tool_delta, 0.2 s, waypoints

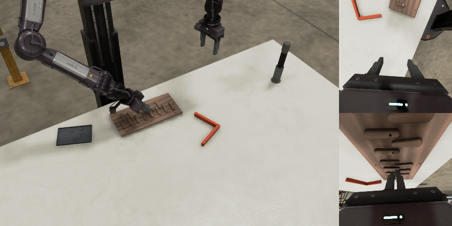R -98 1102 1042, 58 77 26, -46 5 88, 6. L 174 894 1211, 0 100 0, -65 0 76, 68. Base. Camera 1148, 0 74 68, 100 0 0

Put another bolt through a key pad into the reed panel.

R503499503497499502494 L500500500 B500500500
